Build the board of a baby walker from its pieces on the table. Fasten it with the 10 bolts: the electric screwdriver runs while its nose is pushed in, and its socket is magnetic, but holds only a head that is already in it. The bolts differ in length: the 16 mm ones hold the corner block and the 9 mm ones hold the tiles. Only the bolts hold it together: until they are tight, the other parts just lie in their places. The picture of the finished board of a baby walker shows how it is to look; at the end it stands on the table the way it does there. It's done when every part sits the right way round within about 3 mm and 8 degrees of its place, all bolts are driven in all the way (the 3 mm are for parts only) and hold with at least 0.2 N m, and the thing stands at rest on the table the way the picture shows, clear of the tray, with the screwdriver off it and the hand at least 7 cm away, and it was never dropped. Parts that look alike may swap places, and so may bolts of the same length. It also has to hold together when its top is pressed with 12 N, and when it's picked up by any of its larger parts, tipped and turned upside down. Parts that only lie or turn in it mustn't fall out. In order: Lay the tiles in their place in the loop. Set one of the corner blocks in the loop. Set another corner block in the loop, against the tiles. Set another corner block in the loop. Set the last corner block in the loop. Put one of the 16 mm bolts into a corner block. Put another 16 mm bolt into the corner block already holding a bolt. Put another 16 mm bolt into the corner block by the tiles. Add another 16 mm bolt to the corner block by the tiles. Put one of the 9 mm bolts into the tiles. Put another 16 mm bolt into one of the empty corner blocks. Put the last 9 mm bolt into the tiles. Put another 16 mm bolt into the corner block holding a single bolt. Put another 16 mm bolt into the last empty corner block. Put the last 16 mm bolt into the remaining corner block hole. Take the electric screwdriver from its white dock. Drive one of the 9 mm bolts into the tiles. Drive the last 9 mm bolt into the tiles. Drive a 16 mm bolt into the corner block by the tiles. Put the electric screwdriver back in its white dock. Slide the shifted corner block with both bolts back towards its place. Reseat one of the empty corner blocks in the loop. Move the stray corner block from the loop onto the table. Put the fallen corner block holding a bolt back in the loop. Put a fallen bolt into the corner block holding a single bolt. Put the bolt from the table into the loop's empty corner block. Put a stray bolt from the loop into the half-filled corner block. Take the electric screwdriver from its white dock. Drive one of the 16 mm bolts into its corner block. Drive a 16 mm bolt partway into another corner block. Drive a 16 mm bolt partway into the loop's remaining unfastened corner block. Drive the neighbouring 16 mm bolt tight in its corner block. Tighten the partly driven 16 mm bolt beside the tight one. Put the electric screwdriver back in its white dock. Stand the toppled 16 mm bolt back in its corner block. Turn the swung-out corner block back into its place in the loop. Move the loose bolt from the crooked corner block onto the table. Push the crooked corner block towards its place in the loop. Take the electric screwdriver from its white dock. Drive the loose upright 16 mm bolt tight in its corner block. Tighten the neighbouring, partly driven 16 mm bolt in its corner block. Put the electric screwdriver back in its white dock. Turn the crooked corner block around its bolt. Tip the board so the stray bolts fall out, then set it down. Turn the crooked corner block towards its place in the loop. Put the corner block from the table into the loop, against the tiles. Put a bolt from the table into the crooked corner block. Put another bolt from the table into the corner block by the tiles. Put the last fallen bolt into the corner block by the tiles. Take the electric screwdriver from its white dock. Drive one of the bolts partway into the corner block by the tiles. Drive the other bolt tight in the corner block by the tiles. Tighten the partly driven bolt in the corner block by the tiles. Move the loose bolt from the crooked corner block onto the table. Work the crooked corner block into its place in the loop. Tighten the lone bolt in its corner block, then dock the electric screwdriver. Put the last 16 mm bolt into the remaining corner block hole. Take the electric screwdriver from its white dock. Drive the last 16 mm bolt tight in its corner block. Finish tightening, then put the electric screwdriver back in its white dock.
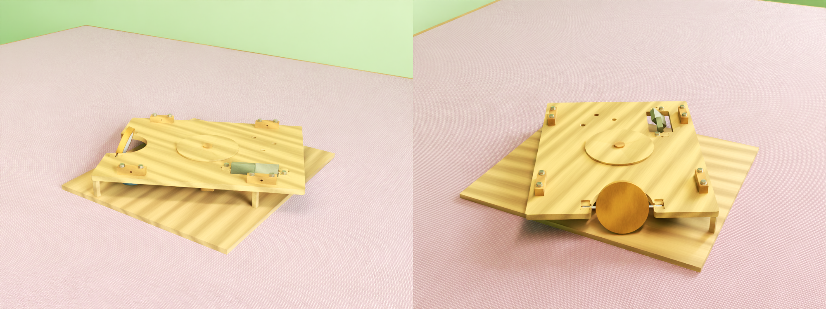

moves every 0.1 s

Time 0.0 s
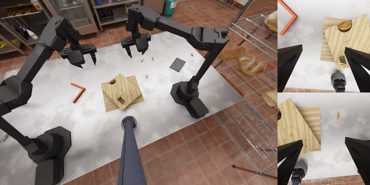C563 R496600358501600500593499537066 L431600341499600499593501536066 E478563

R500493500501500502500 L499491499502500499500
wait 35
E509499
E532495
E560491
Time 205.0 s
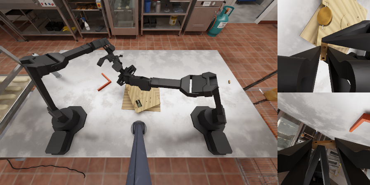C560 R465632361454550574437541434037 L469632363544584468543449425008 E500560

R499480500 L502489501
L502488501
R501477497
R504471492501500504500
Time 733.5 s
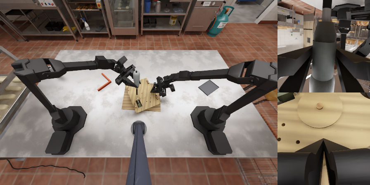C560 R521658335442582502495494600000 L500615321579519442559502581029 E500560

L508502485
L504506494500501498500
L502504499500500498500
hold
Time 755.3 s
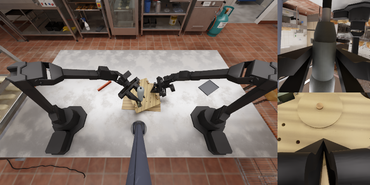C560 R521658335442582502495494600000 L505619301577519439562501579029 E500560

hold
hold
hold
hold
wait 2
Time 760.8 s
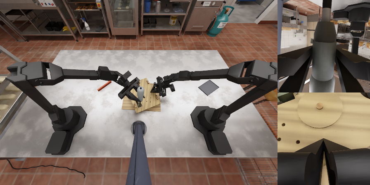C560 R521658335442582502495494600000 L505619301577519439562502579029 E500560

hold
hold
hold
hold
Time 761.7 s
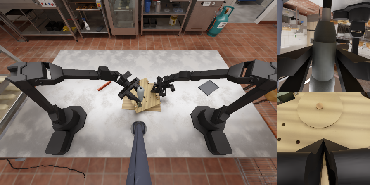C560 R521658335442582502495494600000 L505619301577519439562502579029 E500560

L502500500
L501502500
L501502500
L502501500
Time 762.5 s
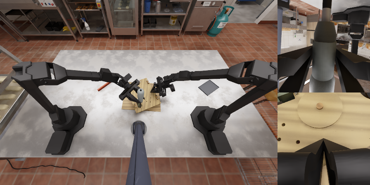C560 R521658335442582502495494600000 L505624301577519439561501579029 E500560

hold
L501494499
hold
L501494500
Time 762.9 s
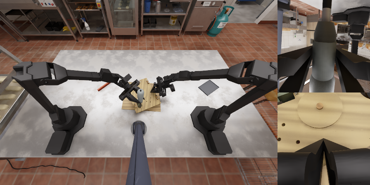C560 R521658335442582502495494600000 L505625301577519440561501579029 E500560

hold
hold
hold
hold
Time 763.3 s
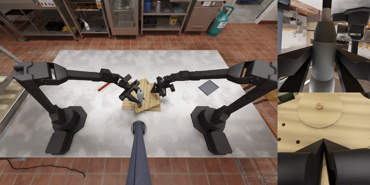C560 R521658335442582502495494600000 L505625301577520439561501579029 E500560

hold
hold
hold
hold
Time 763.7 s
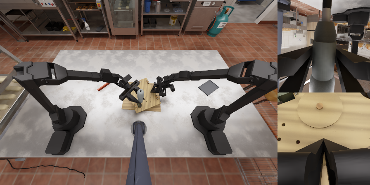C560 R521658335442582502495494600000 L505625301577520439561501579029 E500560

hold
hold
hold
hold
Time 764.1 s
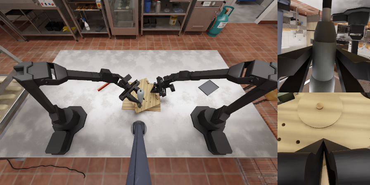C560 R521658335442582502495494600000 L505625301577520439561501579029 E500560

hold
hold
hold
hold
hold
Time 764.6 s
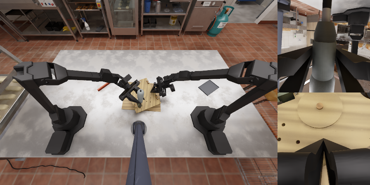C560 R521658335442582502495494600000 L505625301577520439561501579029 E500560

hold
hold
hold
hold
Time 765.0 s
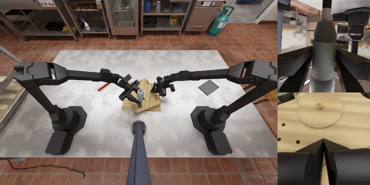C560 R521658335442582502495494600000 L505625301577520439562501579029 E500560

hold
hold
hold
hold
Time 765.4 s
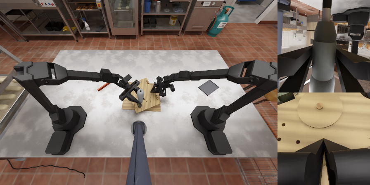C560 R521658335442582502495494600000 L505625301577520439562501579029 E500560

hold
hold
hold
hold
hold
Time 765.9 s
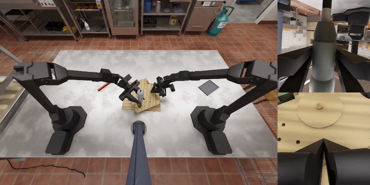C560 R521658335442582502495494600000 L505625301577520439562501579029 E500560

hold
hold
hold
hold
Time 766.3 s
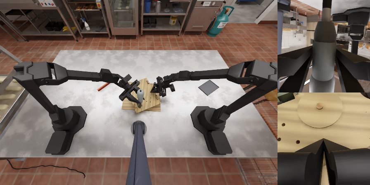C560 R521658335442582502495494600000 L505625301577520439562501579029 E500560

hold
hold
hold
hold
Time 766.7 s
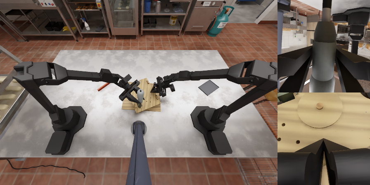C560 R521658335442582502495494600000 L505625301577520439562501579029 E500560

hold
hold
hold
hold
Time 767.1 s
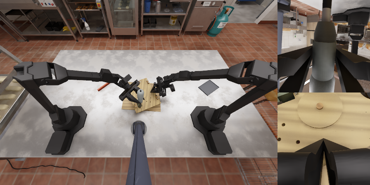C560 R521658335442582502495494600000 L505625301577520439562501579029 E500560

hold
hold
hold
L501492500
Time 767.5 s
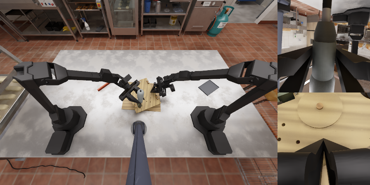C560 R521658335442582502495494600000 L505625301577520439562501579029 E500560

L500495500500500499500
L499499500
L499502499500500500500
L499504499500500501500
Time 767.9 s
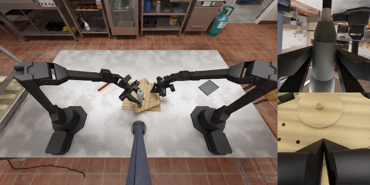C560 R521658335442582502495494600000 L505626301577519439562500579029 E500560

L498507500500501502500
L498509500
hold
hold
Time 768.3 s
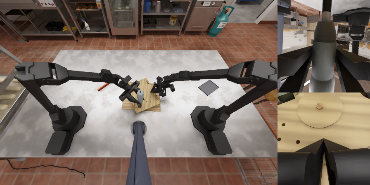C560 R521658335442582502495494600000 L505627301577520439562500578029 E500560

L500504501500500502500
L501504502
hold
hold
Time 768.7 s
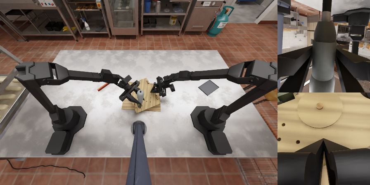C560 R521658335442582502495494600000 L505627301577520439562501578029 E500560

L501504501501500501500
L501505501
hold
hold
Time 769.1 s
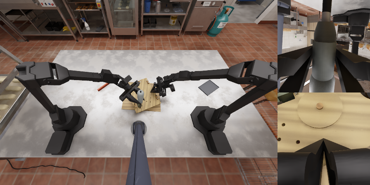C560 R521658335442582502495494600000 L505627301577520439562501578029 E500560

L500506500501500502500
L499507499
hold
L498507499
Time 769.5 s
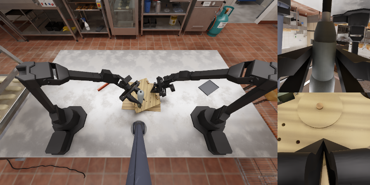C560 R521658335442582502495494600000 L505627301577520439562501579029 E500560

hold
L498507498500501502500
hold
hold
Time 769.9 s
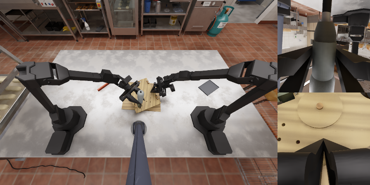C560 R521658335442582502495494600000 L505627301577520439562501578029 E500560

hold
hold
hold
hold
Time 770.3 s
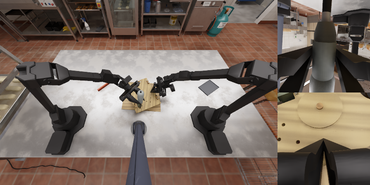C560 R521658335442582502495494600000 L505627301577520439562501578029 E500560

hold
L498507498
hold
hold
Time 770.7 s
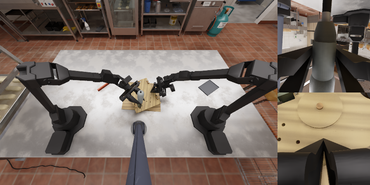C560 R521658335442582502495494600000 L505627301577520439562501578029 E500560

hold
hold
hold
hold
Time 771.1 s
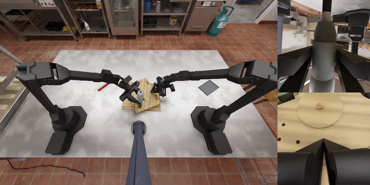C560 R521658335442582502495494600000 L505627301577520439562501579029 E500560

hold
hold
hold
hold
hold
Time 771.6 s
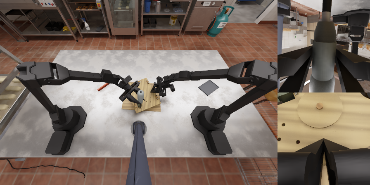C560 R521658335442582502495494600000 L505627301577520439562501579029 E500560

hold
hold
hold
hold
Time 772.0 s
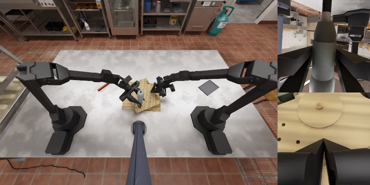C560 R521658335442582502495494600000 L505627301577520439562501579029 E500560

hold
L499498499501500500500
L501483500502500497500
L502473501502500495500
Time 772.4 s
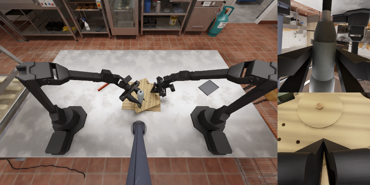C560 R521658335442582502495494600000 L505627301577520439562501579029 E500560

L503470502502500494500
L503469502501499493500
L503465502
L503462502
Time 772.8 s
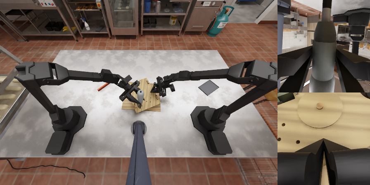C560 R521658335442582502495494600000 L505626301577520439562501578029 E500560

L503458502
L503458501501499494500
L502464501
L501466500
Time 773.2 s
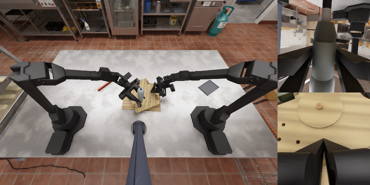C560 R521658335442582502495494600000 L505621301577519439562501579029 E500560

L501465500
L501466500
L501469500
hold
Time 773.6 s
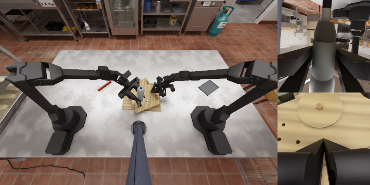C560 R521658335442582502495494600000 L505618301577519439562501579029 E500560

hold
hold
hold
hold
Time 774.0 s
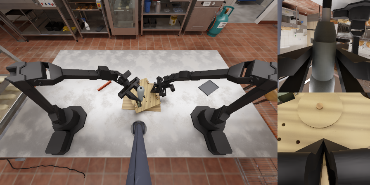C560 R521658335442582502495494600000 L505618301577519439562501579029 E500560

hold
hold
hold
hold
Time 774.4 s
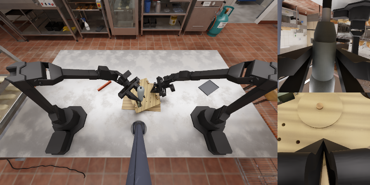C560 R521658335442582502495494600000 L505618301577519439562501579029 E500560

hold
hold
hold
hold
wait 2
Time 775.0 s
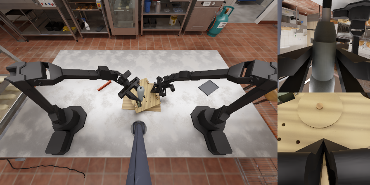C560 R521658335442582502495494600000 L505618301577519439562501579029 E500560

hold
hold
hold
hold
hold
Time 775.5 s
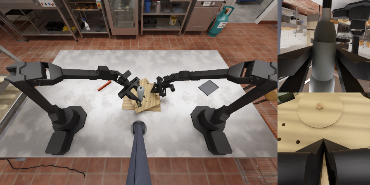C560 R521658335442582502495494600000 L505618301577519439562501579029 E500560

hold
hold
hold
hold
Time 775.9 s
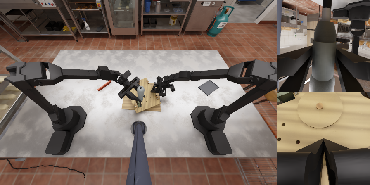C560 R521658335442582502495494600000 L505618301577519439562501579029 E500560

hold
hold
hold
hold
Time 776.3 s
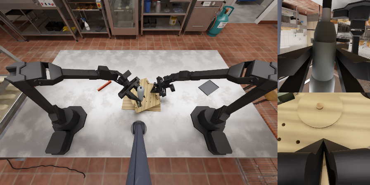C560 R521658335442582502495494600000 L505618301577519439562501579029 E500560

hold
hold
hold
hold
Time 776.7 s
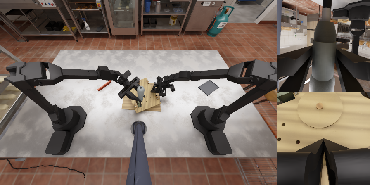C560 R521658335442582502495494600000 L505618301577519439562501579029 E500560

hold
hold
hold
hold
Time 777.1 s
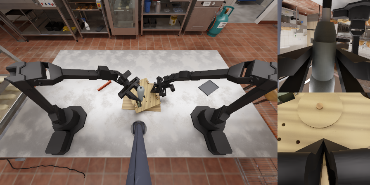C560 R521658335442582502495494600000 L505618301577519439562501579029 E500560

hold
hold
hold
hold
